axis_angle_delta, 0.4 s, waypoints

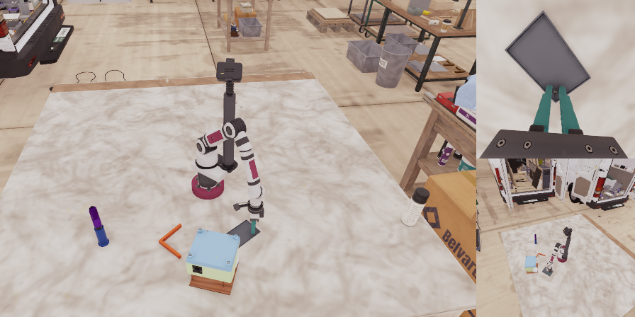R 107 351 22, 0 0 -100, -84 -54 1, 14. Camera 1042 869 1292, -65 -43 -63, -57 82 3

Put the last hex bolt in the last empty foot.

position: 0.0 0.0 -0.8; rotation: 0.24 -0.06 0.97 0.2; gripper: 1.0
